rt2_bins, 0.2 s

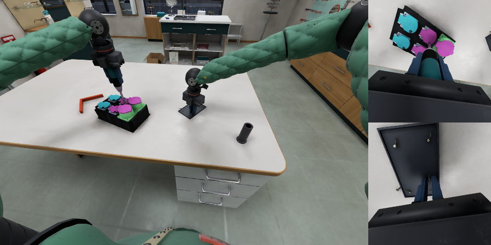R 730 32 15, 0 0 -100, -49 -87 0, 11. L 671 387 219, 0 0 -100, 0 -100 0, 36. Base. Camera 143 13 529, 69 8 -72, 12 -99 0

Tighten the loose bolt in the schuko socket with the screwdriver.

0 128 128 128 128 128 128 229 127 128 126 128 128 128 186 128 128 128
